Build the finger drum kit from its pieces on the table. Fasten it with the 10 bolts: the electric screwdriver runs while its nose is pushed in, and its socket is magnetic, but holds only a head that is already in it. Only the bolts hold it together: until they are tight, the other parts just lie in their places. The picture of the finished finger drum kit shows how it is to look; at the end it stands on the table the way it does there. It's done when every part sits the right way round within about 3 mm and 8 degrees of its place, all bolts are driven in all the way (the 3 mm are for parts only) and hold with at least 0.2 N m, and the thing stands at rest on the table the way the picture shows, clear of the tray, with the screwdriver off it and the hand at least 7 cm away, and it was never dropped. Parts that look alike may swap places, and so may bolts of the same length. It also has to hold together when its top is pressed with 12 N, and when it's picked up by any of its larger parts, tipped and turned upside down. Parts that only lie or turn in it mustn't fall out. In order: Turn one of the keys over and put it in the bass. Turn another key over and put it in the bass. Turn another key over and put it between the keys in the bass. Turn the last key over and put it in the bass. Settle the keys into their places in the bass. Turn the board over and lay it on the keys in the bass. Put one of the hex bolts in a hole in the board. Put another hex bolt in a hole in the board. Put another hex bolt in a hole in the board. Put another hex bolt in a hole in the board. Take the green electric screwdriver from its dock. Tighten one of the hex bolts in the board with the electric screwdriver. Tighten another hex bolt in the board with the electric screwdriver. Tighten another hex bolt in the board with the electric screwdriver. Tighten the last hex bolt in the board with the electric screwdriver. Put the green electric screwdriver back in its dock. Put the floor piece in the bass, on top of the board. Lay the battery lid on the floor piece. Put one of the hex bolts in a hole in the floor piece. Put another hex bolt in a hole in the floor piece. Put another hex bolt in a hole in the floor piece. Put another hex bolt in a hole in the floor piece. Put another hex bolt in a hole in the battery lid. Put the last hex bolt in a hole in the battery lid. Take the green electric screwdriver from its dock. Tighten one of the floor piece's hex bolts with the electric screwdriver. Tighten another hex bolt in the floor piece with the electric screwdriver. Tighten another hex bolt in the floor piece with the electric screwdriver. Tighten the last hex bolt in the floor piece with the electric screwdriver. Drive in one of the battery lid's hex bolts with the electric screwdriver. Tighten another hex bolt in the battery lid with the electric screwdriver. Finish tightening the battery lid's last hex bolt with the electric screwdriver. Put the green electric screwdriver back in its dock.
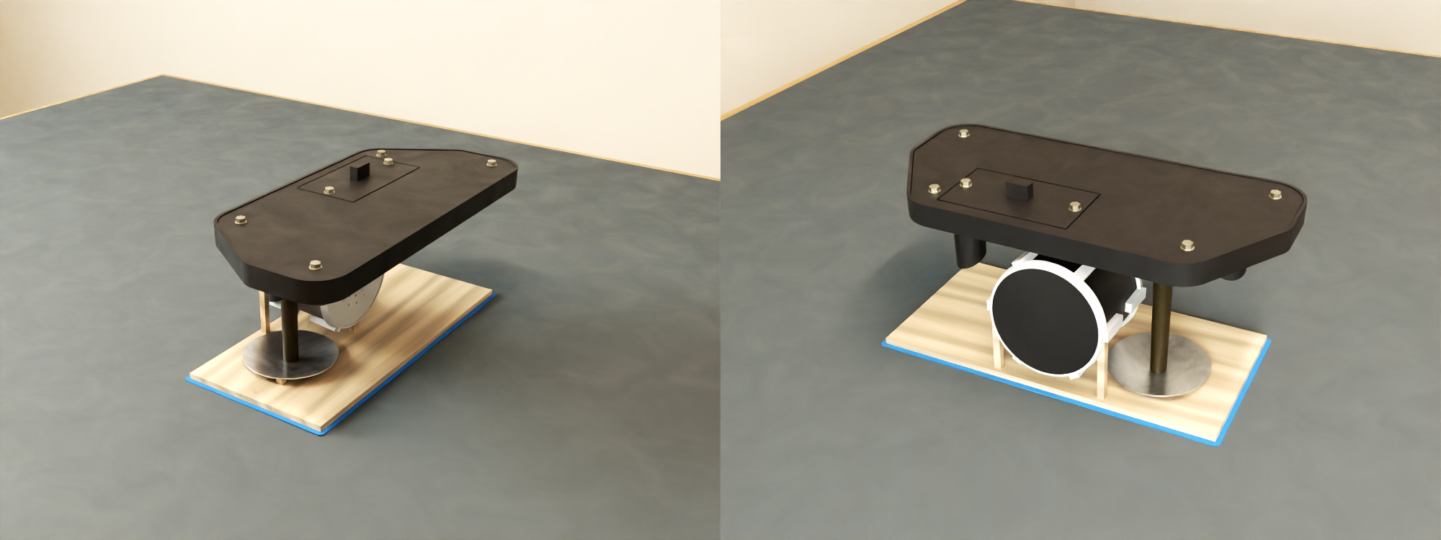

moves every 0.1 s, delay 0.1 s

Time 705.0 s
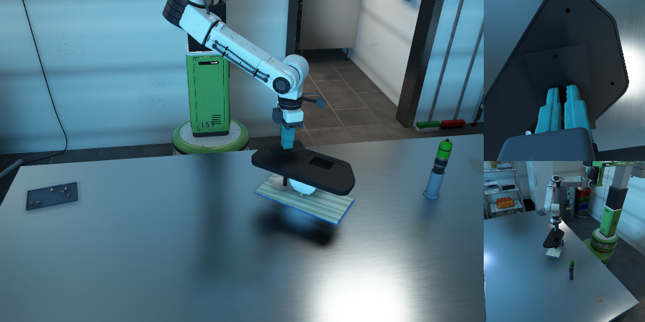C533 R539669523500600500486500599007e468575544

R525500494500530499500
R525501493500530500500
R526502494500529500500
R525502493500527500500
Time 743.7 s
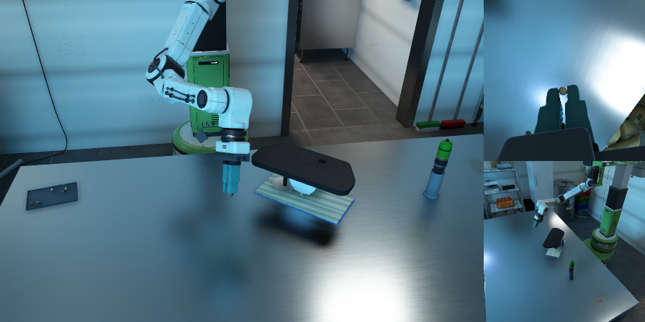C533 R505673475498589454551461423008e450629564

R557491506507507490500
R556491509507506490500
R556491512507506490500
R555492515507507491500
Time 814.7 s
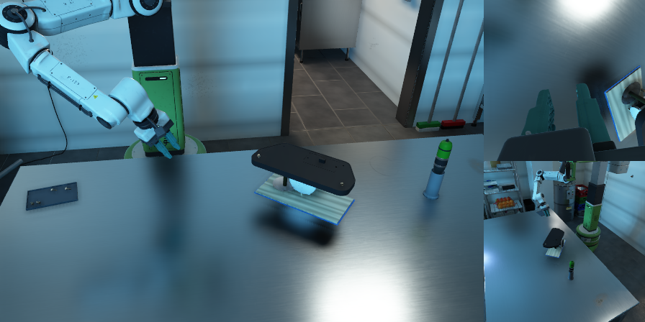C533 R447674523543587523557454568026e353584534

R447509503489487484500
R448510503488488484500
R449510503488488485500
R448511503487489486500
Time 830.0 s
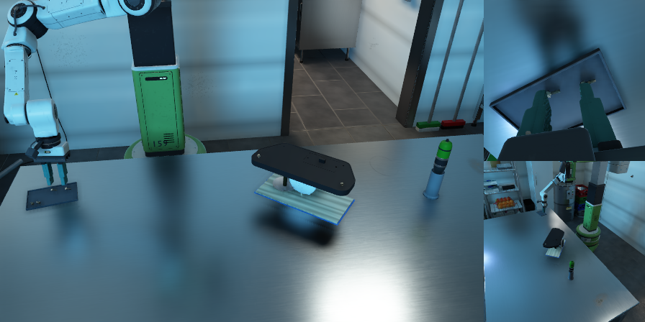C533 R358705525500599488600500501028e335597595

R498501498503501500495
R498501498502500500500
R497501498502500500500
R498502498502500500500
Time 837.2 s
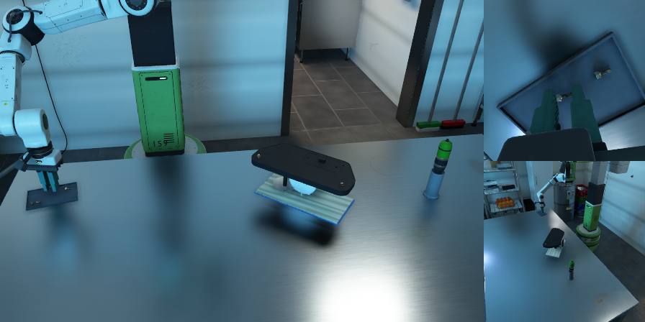C533 R355707521500600500599500487017e336599585

R500500497500518500500
R500502498500515500500
R499503498500510500500
R499504498500505500500
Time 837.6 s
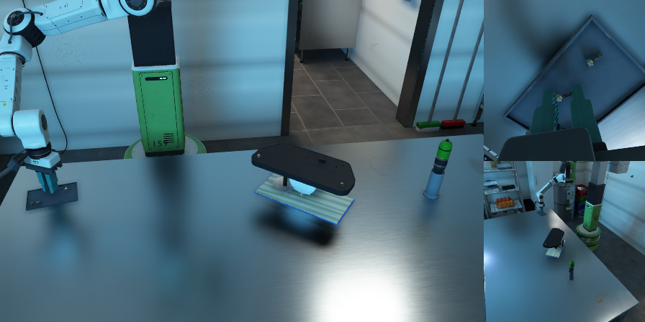C533 R355707520500600500593500464017e337601585

R499505499500502500500
R500507500
R500505500
hold
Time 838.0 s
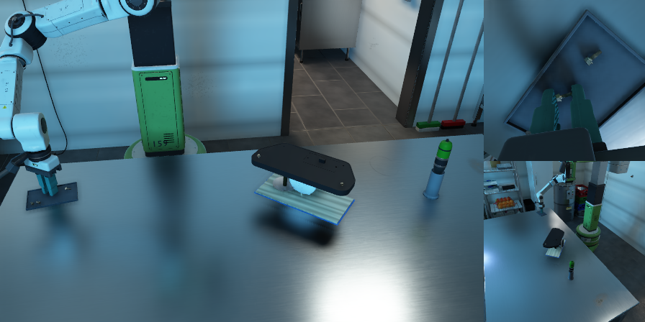C533 R355710519500600500592500461017e337602584

R500500500
hold
hold
R500499500500500500507
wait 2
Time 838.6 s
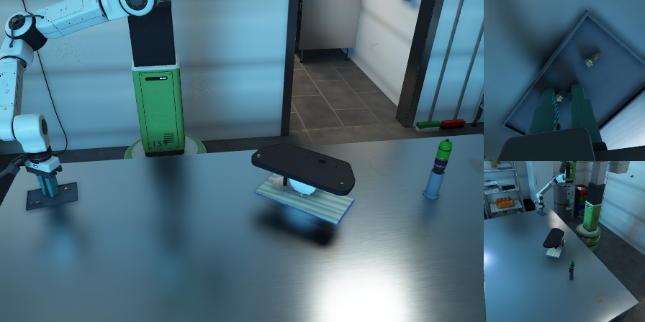C533 R355710519500600500592500461024e337602584

hold
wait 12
R500498500
R500493500
R500489500500499499500
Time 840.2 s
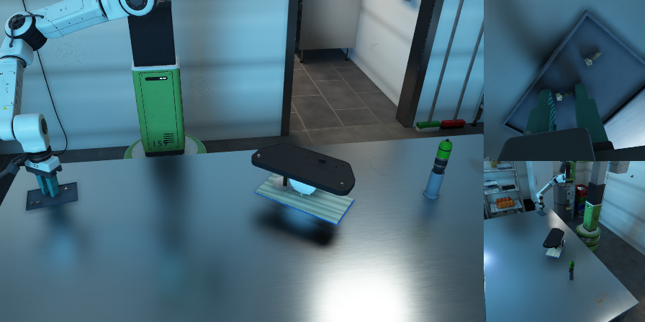C533 R355709519500600500592500461024e337602584

R500490500498494496500
R500493500496488493504
R500495500494483491500
R501496499493480489500
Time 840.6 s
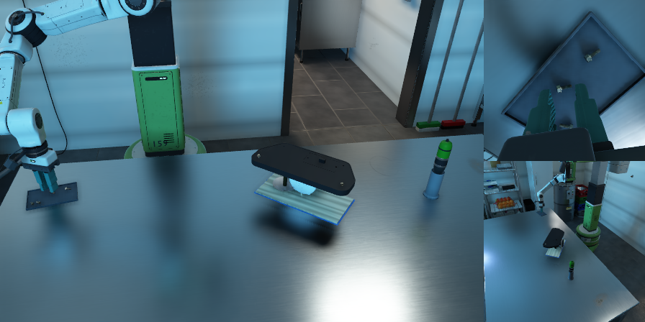C533 R355705519509599496597490476024e336601589

R501496499491478488500e505516523
R501496500489477488500
R501496501487477489500
R501496500486477489500
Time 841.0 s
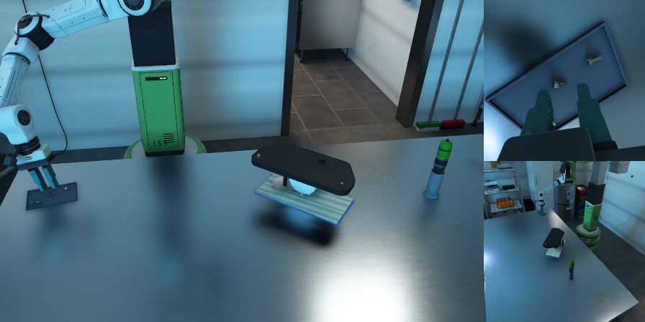C533 R355704519529595487596473511028e339608599

R501496500485477489500
R501496501484478490500
R500496502483479491500
R500496501482479491500
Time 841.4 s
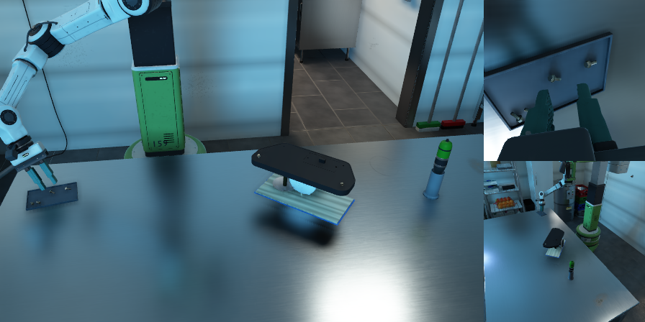C533 R355702519548585479582466547028e344617605

R500497502481480491500
R500496502480481492500
R499496502479482493500
R499496502479483493500
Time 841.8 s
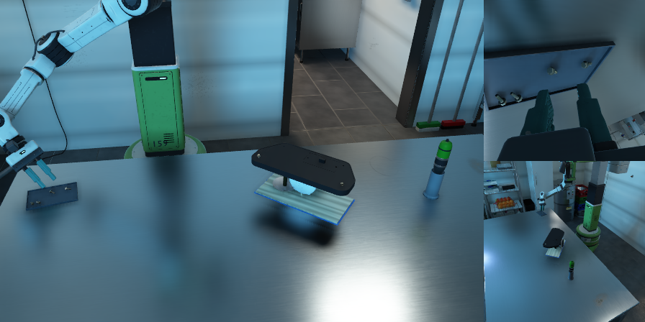C533 R355700520564571472560475576028e348625606

R499497502479485494500
R499497502481487495500
R499499502484490495500
R499501501487493496500
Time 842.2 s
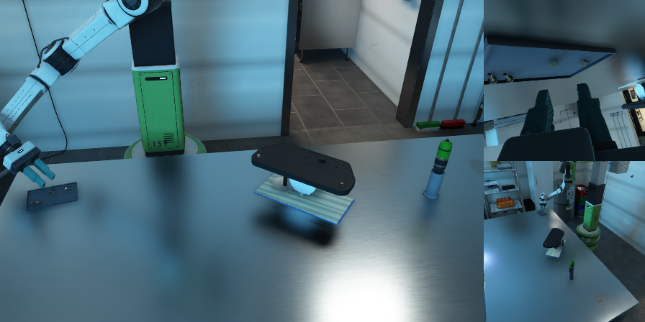C533 R354699521575557467543494590028e352631602

R500505501492496498500
R500506501497498500500
hold
R500502500
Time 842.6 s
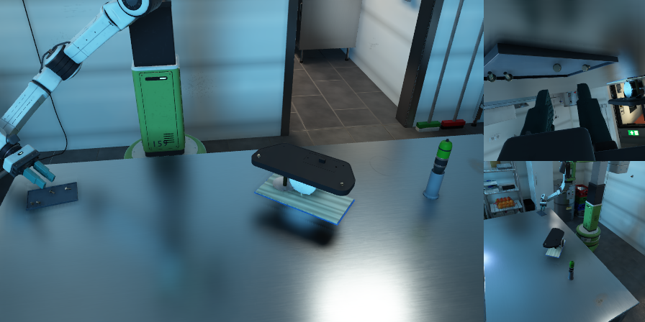C533 R354701521578553466539500592028e353633600

hold
R500500500
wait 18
R501501499500500500497
R502505498
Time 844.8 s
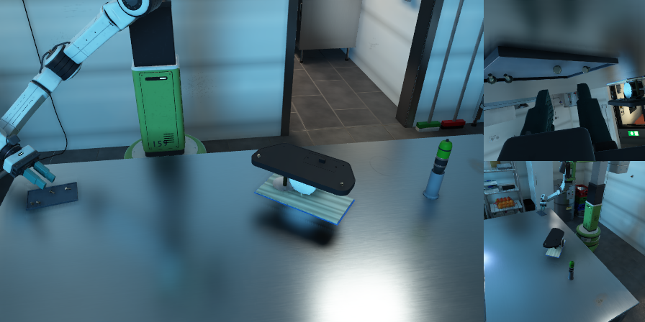C533 R354701521578553467540500592028e353633600

R502508497
R502508497
R501507498500500500497
R500507499
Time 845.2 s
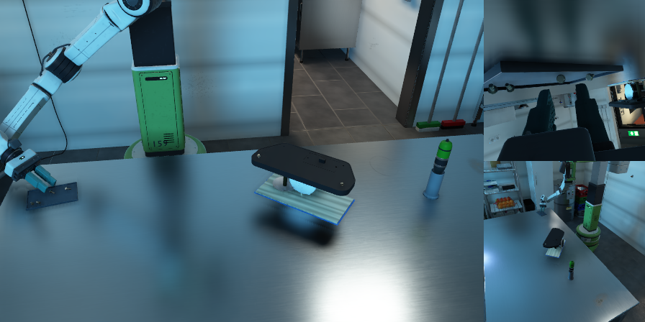C533 R355705520578553467540500592022e354635598

R500506500500500500497
R501505500
R500503500500500500496
R500502500
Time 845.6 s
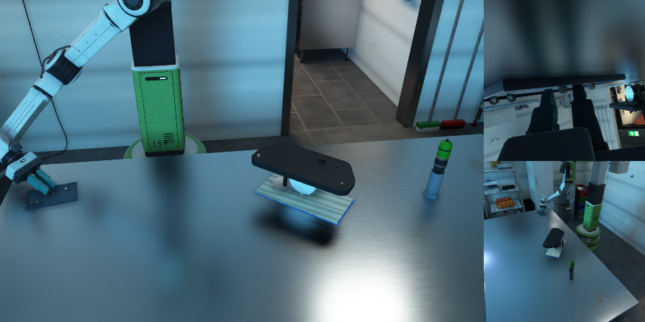C533 R355707520578553467539500592015e355636596

R500502500
hold
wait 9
R501501501500500500495
hold
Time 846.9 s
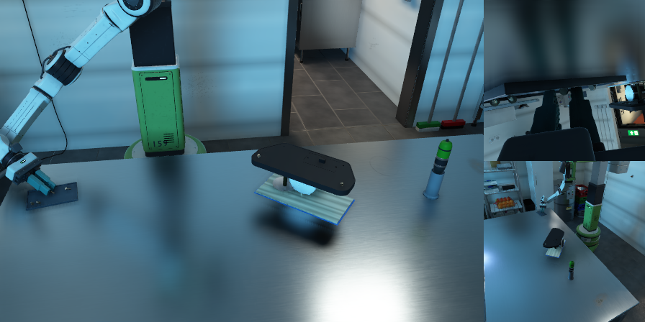C533 R355707520578553466539500592015e355636596

hold
hold
R500501500500500501497
hold
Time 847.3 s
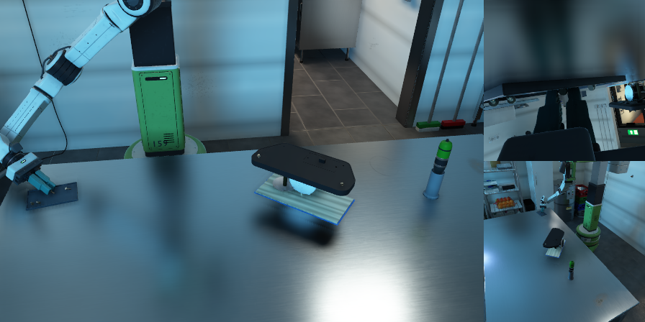C533 R355707520578553466539500592009e355636596

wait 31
R500499500
R501493500
R503487499
R511482497499499501500
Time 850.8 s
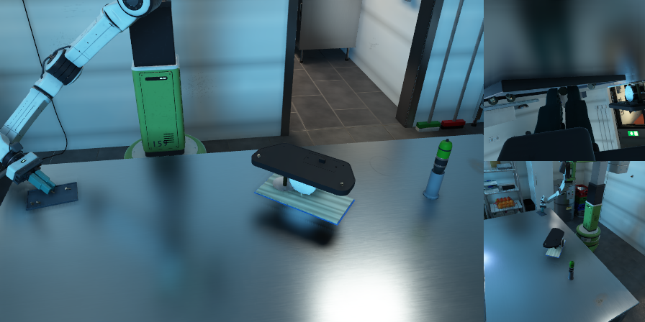C533 R356705520578553466539500592008e354635598

R523482493497498503500
R535484490495497504500
R544486487493496505500
R549488485493495506500
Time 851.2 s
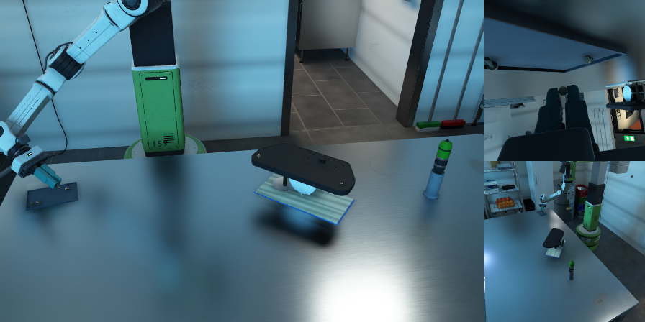C533 R370698516576555466535509593008e356635606

R551487484492494507500
R552487484492494507500
R552487484491494508500
R552488485491493508500
